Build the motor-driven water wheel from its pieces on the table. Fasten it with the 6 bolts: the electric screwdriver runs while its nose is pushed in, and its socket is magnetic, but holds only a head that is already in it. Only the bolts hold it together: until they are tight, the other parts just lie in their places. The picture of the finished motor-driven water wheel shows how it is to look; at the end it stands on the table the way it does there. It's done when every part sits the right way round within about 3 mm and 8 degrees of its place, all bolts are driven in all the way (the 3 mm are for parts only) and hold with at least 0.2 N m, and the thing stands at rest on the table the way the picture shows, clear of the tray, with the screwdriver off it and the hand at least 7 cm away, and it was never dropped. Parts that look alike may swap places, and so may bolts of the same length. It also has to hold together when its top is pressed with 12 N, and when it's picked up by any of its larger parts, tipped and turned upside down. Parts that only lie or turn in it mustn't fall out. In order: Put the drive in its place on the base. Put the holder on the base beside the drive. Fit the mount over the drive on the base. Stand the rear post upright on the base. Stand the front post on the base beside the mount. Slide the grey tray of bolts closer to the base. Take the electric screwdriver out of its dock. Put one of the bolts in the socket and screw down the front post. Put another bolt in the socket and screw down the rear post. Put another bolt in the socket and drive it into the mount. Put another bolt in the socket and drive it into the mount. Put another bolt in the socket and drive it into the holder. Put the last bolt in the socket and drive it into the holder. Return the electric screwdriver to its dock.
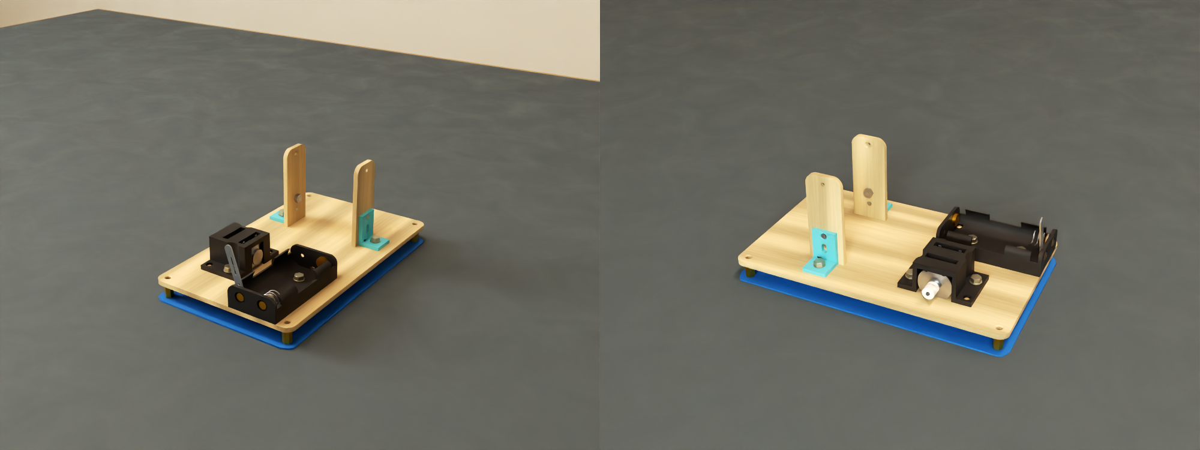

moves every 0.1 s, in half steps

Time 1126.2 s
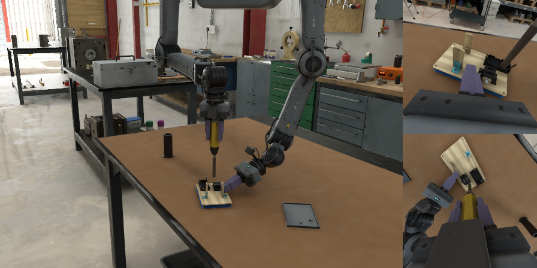C517 R512597560500600500403500525032e468533638 L520639547416542465462501592000e596534578

R460448479501500502500 L510488505
R437458469 L515472505
R423468461 L523466498506498498514
R421476462 L534470487515494494510
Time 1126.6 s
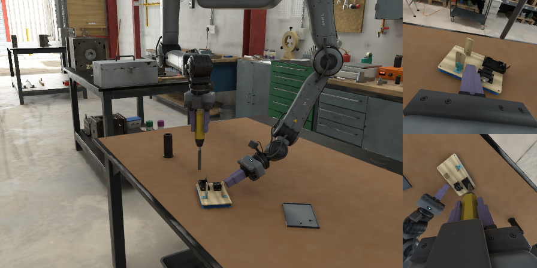C517 R500589554500600500403500525032e469533639 L523634548417544465461499592000e609531575

R434482467498500501500 L548482473527488487500
R455488477 L558498456542484480500e577466462
R476492488 L567510445549478477500
R491496493 L569514439552472474500
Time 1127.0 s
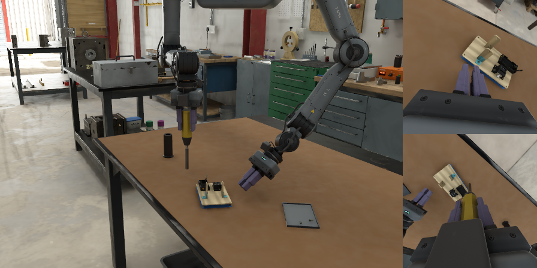C517 R489586548500600499403500525032e471533638 L538633537431567472445477580010e625524567

L571514439551468470500
L574514435550466468500
L574510437547462467500
R500498500 L573506438542460465500
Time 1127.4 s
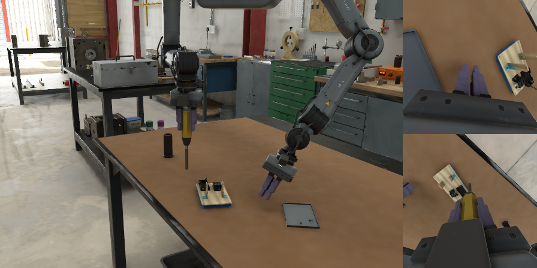C517 R489586548500600499403500525032e471533637 L554636523457589485420469551010e631518557

L573504438539458462500
L576504435536456460500
L574504437530458461500
L567506445526460462500
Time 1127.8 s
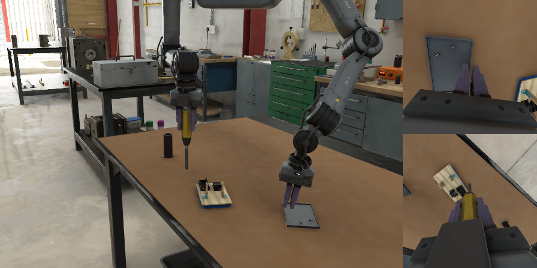C517 R489586548500600499403500525032e471533637 L571636509487599500402487515010e626517547

L548510458520468469500
L529518474512480480500
L515524490506490489500
L506520498
